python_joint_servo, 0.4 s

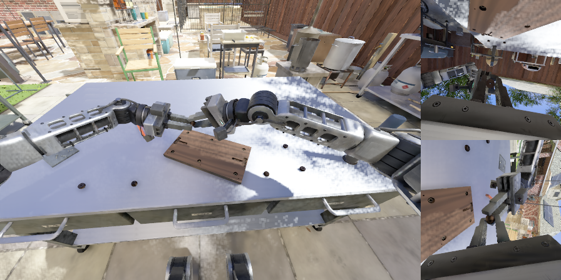R joints 65 38 -71 112 -116 38 86, 479 31 180, 40 79 -46, 0 51 86, 19. L joints 68 43 -79 82 -23 58 84, 477 50 171, -11 -98 -18, 99 -13 8, 19. Torso joints 336. Base. Head -2 45. Camera 121 -3 452, 71 -3 -71, -4 -100 0
right.servo_j([1.137, 0.668, -1.233, 1.957, -2.017, 0.666, 1.505])
right.gripper.move(0.019)
left.servo_j([1.181, 0.759, -1.372, 1.432, -0.406, 1.016, 1.468])
left.gripper.move(0.019)
torso.move(0.336)
base.move(0.000, 0.000, 0.000)
head.move(-0.042, 0.784)

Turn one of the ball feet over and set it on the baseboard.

right.servo_j([1.137, 0.667, -1.234, 1.956, -2.018, 0.668, 1.505])
right.gripper.move(0.014)
left.servo_j([1.183, 0.760, -1.372, 1.433, -0.406, 1.016, 1.470])
left.gripper.move(0.033)
